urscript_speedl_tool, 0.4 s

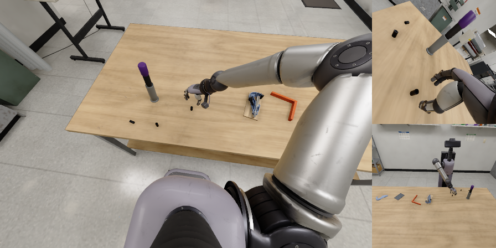R 34 504 373, 0 100 0, -81 0 59, 49, tips 12 10 105, 20 72 105, 5 71 105, -8 34 55. Base. Head 8 64. Camera 566, 0 90 44, 100 0 0

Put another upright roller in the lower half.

speedl(in_tool([-0.004, -0.002, 0.020, -0.01, 0.00, 0.40]), a=5)
rq_move(171)
set_thumb([0.004, 0.027, -0.006])
set_index([-0.001, -0.018, -0.003])
set_middle([0.000, -0.017, -0.003])
set_ring([0.000, 0.000, -0.003])
set_base([0.000, 0.000, 0.000])
set_head([0.00, 0.00])
